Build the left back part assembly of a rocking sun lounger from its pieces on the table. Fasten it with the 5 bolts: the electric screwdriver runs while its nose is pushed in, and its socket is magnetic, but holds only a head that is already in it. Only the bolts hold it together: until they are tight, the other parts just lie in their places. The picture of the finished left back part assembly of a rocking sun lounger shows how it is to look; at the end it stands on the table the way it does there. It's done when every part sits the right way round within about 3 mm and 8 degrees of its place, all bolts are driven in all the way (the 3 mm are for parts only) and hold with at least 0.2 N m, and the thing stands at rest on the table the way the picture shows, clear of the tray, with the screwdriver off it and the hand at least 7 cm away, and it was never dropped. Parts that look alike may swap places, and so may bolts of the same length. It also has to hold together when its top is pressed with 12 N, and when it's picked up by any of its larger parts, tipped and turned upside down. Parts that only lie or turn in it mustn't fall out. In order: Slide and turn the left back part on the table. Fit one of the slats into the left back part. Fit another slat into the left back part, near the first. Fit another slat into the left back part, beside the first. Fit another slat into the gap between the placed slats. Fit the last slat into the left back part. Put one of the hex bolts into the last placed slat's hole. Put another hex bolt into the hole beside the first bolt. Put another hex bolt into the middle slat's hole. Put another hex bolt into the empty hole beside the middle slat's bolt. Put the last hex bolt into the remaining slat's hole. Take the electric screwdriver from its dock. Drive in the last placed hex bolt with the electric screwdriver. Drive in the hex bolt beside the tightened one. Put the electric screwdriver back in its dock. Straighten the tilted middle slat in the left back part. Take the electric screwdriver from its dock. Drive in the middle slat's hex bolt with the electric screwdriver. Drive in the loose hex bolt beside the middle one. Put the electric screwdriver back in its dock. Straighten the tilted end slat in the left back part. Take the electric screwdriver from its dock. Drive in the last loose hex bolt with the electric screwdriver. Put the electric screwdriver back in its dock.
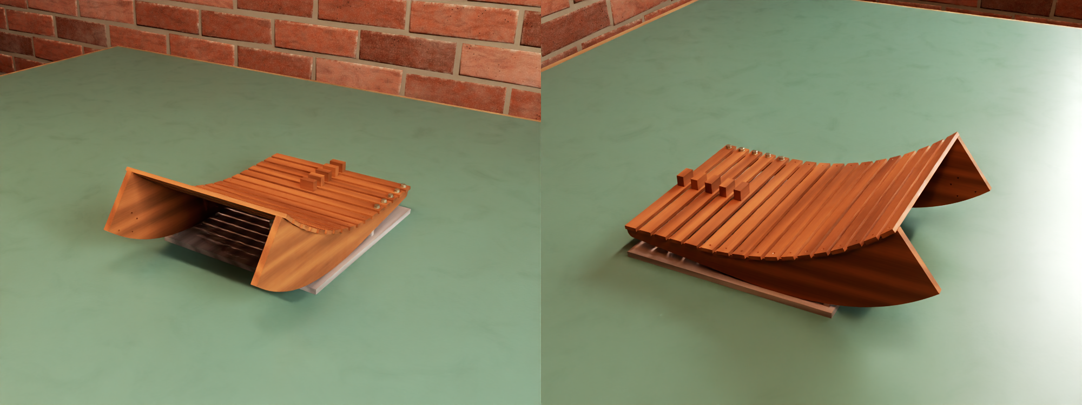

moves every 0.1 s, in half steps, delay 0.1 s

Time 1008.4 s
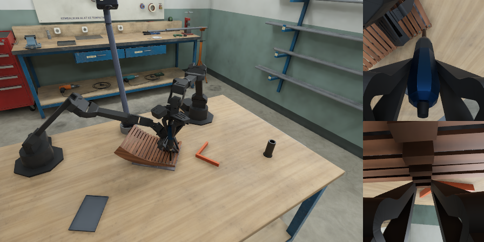C533 R500678449567573487523496597017 L490638429490598485576498435028

hold
hold
hold
hold
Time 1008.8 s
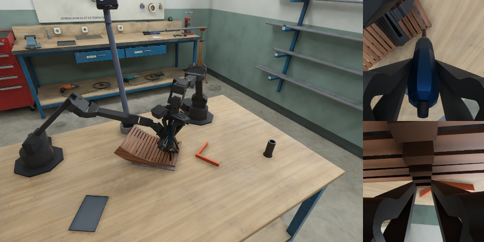C533 R500678449567573487523496597017 L490638429490598485576498435028

hold
hold
hold
hold
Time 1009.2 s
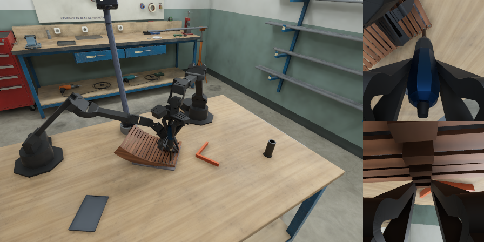C533 R500678449567573487523496597017 L490638429490598485576498435028

hold
hold
hold
hold
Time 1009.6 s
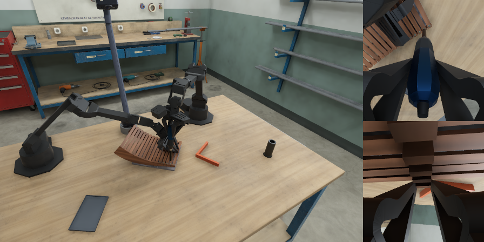C533 R500678449567573487523496597017 L490638429490598485576498435028

hold
hold
R512450503
R512450503501500490514
